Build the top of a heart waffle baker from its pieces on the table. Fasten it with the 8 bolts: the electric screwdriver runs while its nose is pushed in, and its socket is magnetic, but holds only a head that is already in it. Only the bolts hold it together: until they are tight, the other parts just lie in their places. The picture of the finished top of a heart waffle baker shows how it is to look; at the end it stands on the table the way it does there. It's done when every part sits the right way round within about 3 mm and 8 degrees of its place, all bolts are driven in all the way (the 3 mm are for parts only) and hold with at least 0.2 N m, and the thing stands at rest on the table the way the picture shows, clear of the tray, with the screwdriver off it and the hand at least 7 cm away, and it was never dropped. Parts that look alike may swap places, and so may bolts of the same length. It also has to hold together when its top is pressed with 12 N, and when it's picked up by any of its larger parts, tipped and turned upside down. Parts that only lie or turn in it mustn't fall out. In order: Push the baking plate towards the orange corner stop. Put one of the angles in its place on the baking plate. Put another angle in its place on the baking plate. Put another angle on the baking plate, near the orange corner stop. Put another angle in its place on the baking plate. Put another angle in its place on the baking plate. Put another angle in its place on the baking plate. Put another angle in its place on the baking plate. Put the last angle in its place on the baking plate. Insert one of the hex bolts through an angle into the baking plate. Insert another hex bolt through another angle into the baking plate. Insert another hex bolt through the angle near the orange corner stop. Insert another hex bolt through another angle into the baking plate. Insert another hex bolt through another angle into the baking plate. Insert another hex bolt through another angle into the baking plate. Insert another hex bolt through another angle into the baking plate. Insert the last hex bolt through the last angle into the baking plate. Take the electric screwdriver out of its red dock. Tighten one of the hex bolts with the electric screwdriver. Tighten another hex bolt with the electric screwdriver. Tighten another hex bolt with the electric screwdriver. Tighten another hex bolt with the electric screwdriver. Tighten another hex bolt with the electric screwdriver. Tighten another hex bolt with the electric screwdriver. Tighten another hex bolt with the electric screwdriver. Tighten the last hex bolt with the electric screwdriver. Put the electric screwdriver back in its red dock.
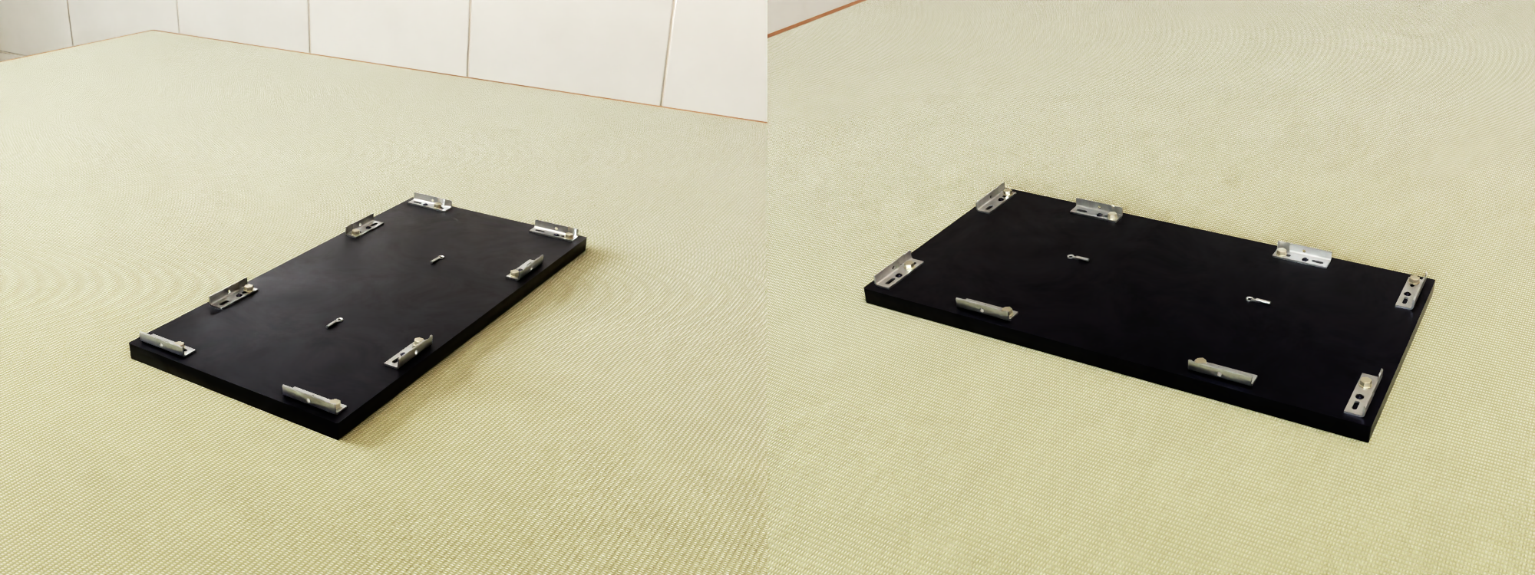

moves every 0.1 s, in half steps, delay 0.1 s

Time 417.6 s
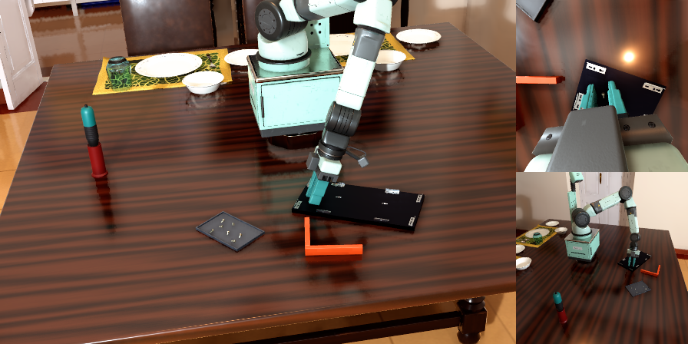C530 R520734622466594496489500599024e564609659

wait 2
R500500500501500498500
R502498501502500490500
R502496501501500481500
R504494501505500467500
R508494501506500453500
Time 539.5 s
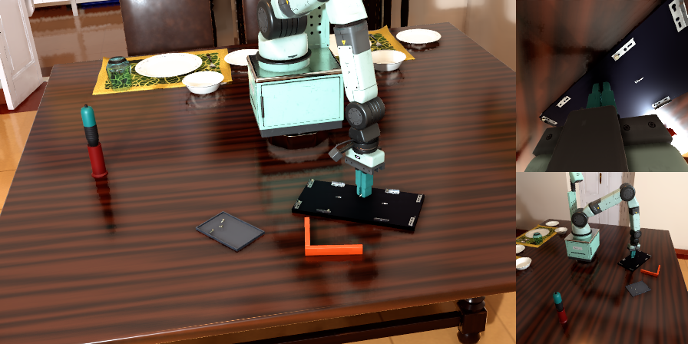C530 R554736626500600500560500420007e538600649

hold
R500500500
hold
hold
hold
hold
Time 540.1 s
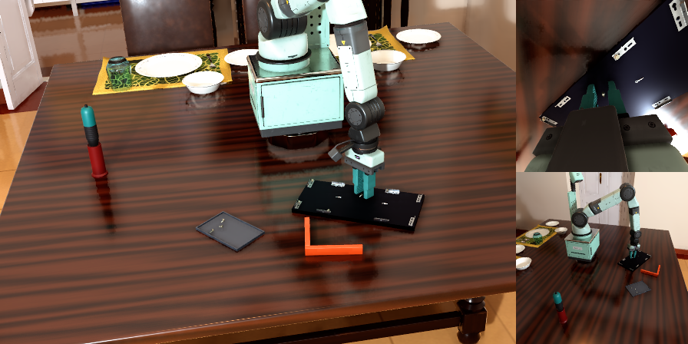C530 R554736626500600500560500420024e538600649

R498498499496500505500
R499496497491500511500
R499496497485500522500
R496494499478500532500
R494492498470500542500
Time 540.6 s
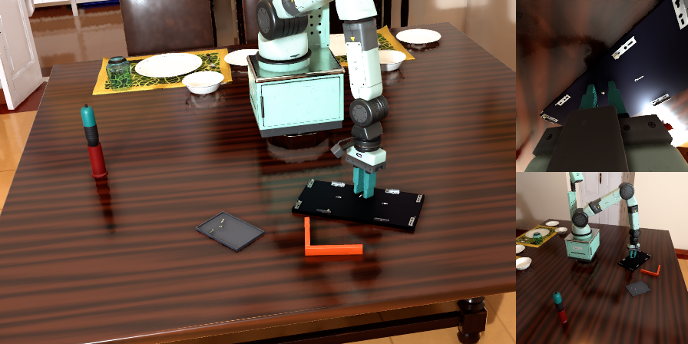C530 R553735626489599492559500420024e556600658

R493492495466500547500
R498492495463498550500
R496492494463500550500
R498494495462500551500
R495494496462500551500
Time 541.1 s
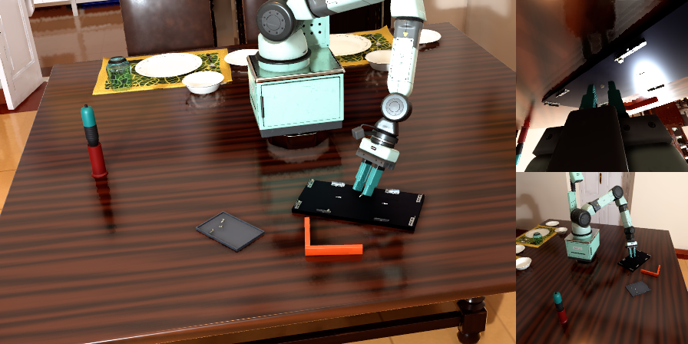C530 R552733625451579464559500420024e593621693

R497494497463498550500
R499496497463498548500
R500498500468500541500
R498500499474500533500
R498502499483500521500
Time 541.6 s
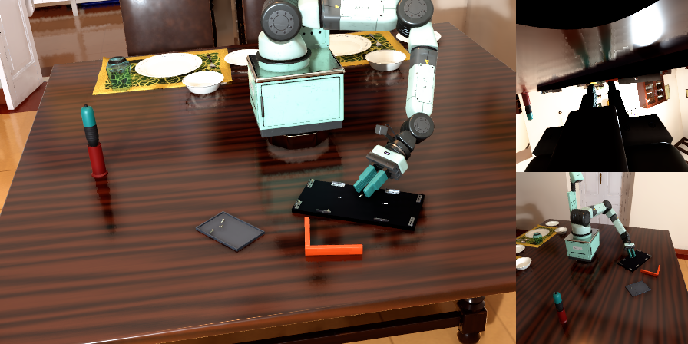C530 R551732625426539445560500420024e600653714

R498502499493500512500
hold
hold
hold
hold
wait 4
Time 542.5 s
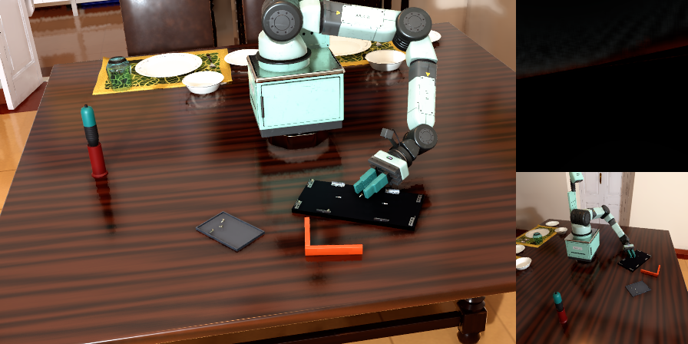C530 R551732624423530443560500420024e600657715

hold
hold
hold
hold
hold
hold
hold
hold
hold
hold
hold
R500500500500500500476
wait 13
R500496500
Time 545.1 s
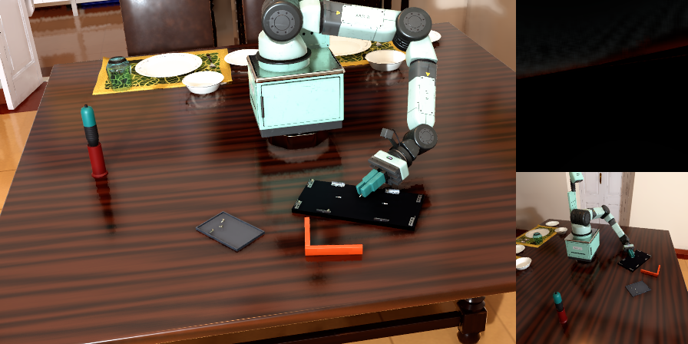C530 R551732624423530443560500420006e600657715

R500490500
R501480498501500496500
R499468497506500490500
R497464497515498480500
R498474488528496464500
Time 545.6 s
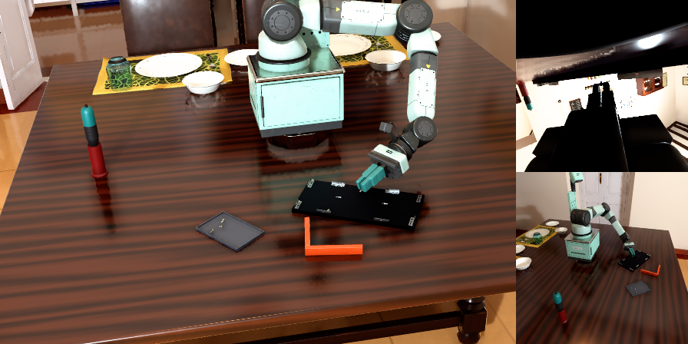C530 R551726624426538444560500420006e601646714

R499490480540492449500
R499498471552484441500
R499502476554478442500
R490502503546476450500
R481502531540474460500
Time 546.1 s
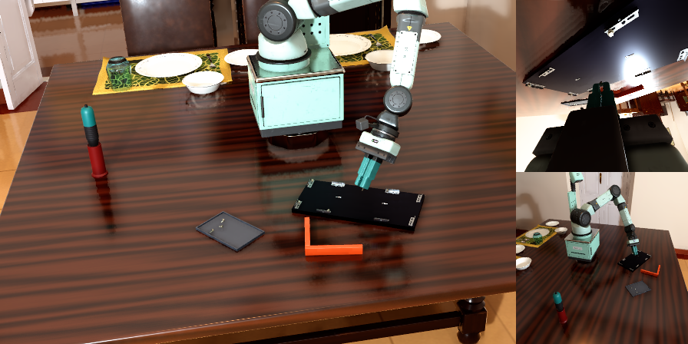C530 R550725620464586463572501430006e581605682

R477502547540474464500
R476502549541474469500
R479504547539474473500e329452405
R478504549538474474500
R479502547534476479500e344490437
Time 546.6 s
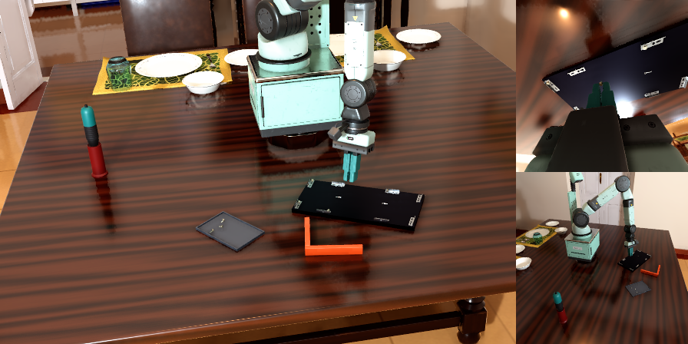C530 R544726632495599491587500450006e541589658

R481502542528476485500
R488504534518482492500
R492502520510490496500
R498502510
hold
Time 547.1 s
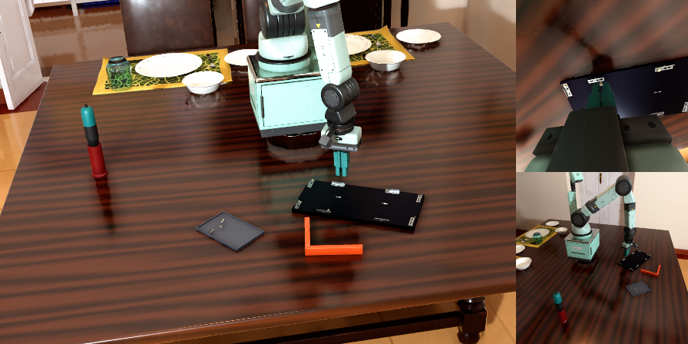C530 R541726639503600505593500462006e523589652

hold
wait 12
R498500499
R498502495
R497508492
R496516488
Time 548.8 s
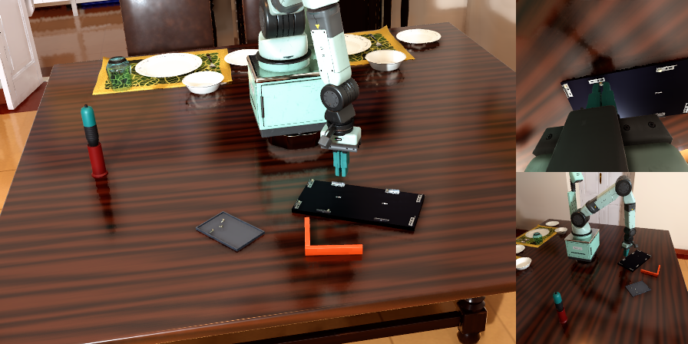C530 R541727638502600505592500462006e523590651

R496520490
R498524495
R501524498
R503520499
R500512500
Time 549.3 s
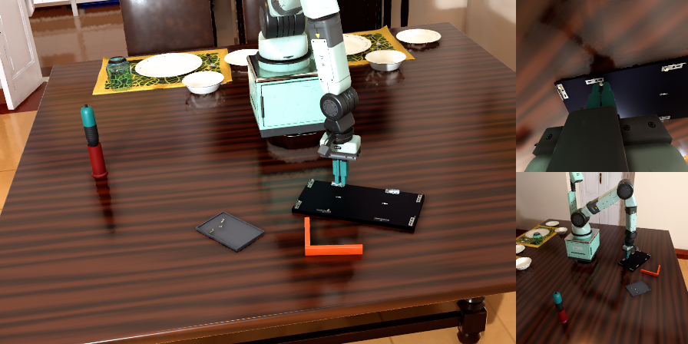C530 R540732637502600505592500462006e524595648

R500506500
R500504500
R500504500
hold
hold
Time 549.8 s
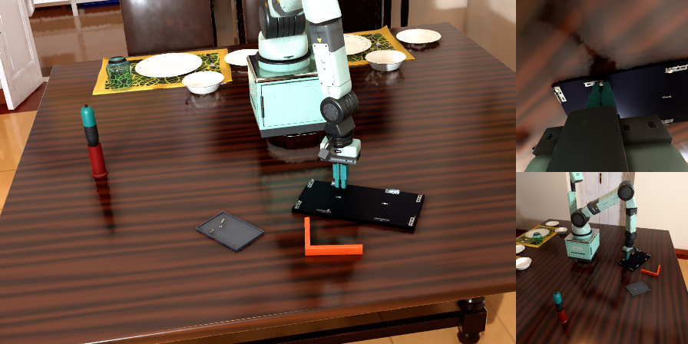C530 R540734637502600505592500462006e525596647

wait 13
R500502500
R501502498
hold
hold
R500500500
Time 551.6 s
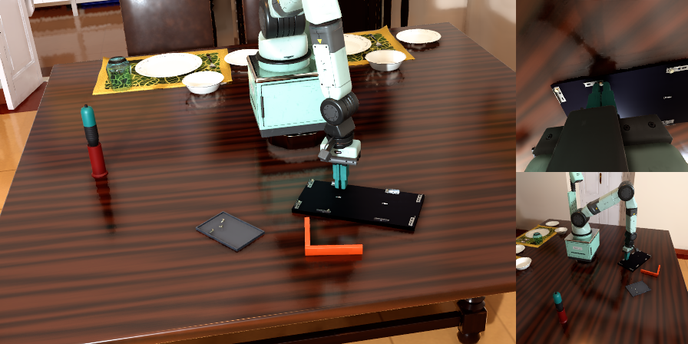C530 R540734637502600505592500462006e525596647

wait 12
R500502500
R498504499
R498504499
R498504499
R499504502
R497504503
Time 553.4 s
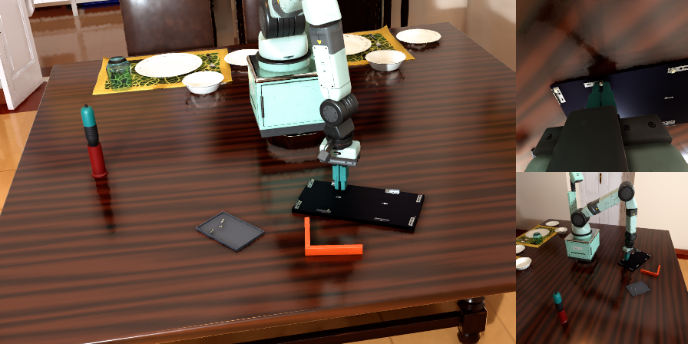C530 R540735637503600505592500462006e525597647

hold
R496502499
hold
R499502497
R501502498
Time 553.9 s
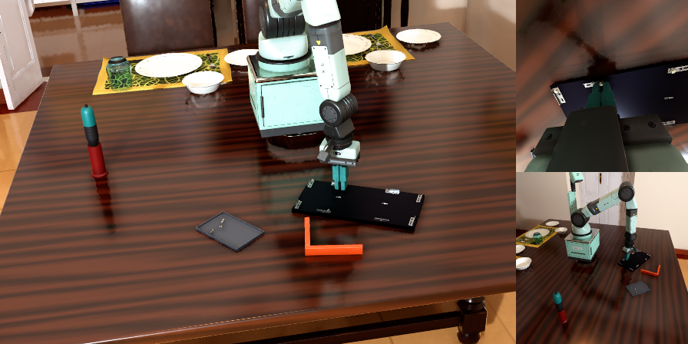C530 R540735637503600505592499462006e524597646

R503502499
hold
hold
R502502501
R501502503
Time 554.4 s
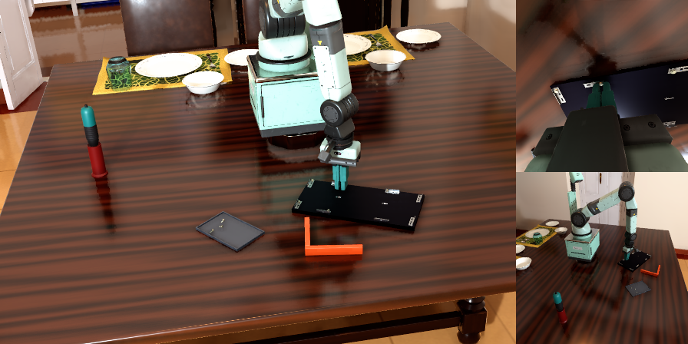C530 R540735637502600506592500462006e525597647

hold
R499502504
hold
hold
hold
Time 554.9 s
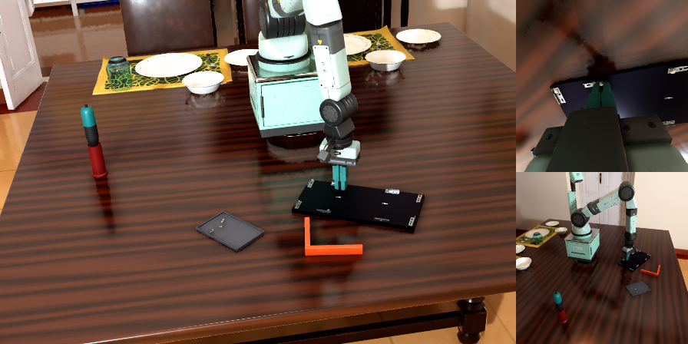C530 R540735637503600505592499462006e525597647

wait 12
R499502502
R500502500502500501515
R500502500500500500505
hold
hold
hold
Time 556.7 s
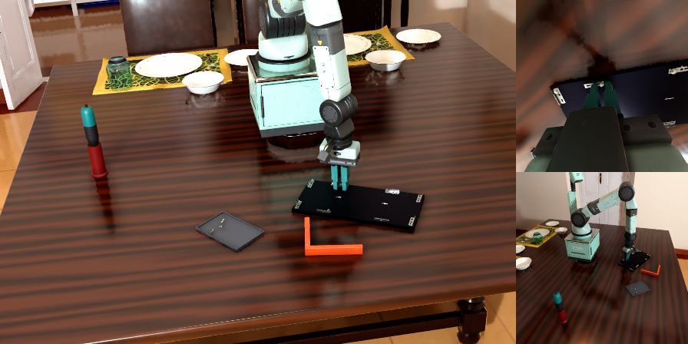C530 R540735637503600505592499462011e525597647

hold
R500498500500500500509
hold
hold
hold
hold
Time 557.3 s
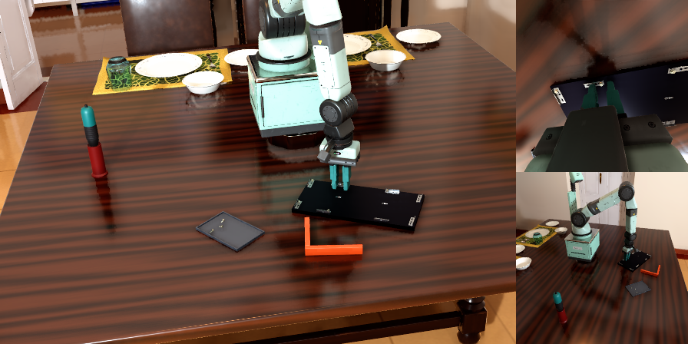C530 R540735637503600505592499462020e525597647

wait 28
R500496500
R499486502
R496474500500500500492
R484458496500502500500
R468452487499506502500
R444464479499510502500
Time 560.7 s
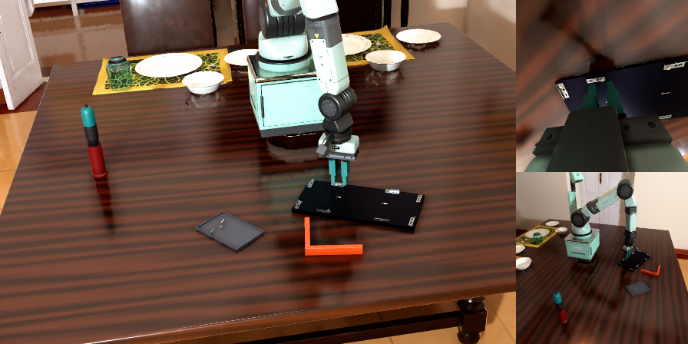C530 R538728636503600504592499461012e519590650

R424484476500514500500
R405494468500516500500e426498501
R396498464497518501500
R390498462497520501500
R394500464499520502500
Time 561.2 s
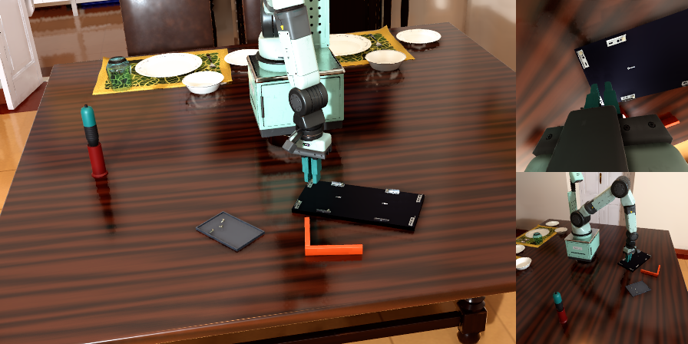C530 R515724628502600503586500448012e500589651

R397502463499518502500
R396502464497518501500
R393502465497520501500
R396504464497520503500
R397506463499518504500
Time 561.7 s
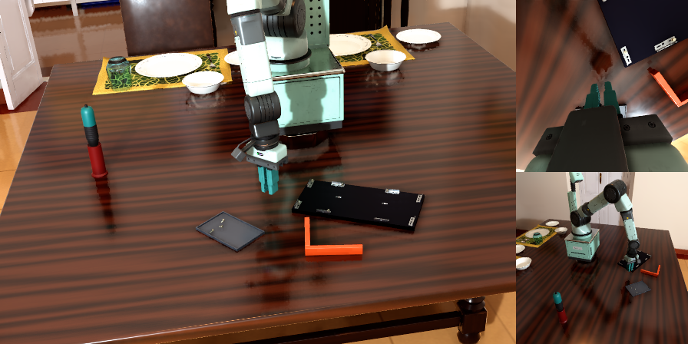C530 R487725619502600501575499434012e480593653

R405512464499516502500
R419524472499514502500
R438534482497512501500
R461538489497508501500
R481530494
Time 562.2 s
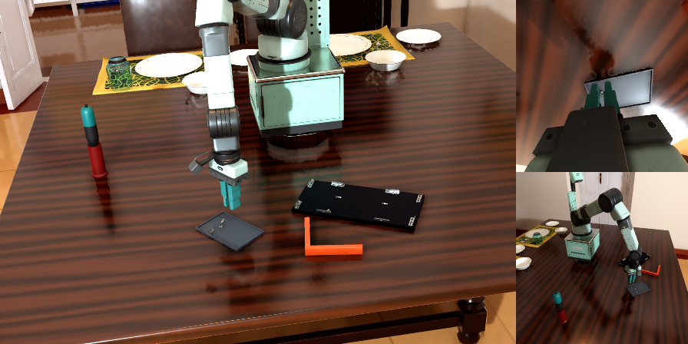C530 R466731611500600500566500425012e468603653

R493518497
R498510499
hold
hold
hold
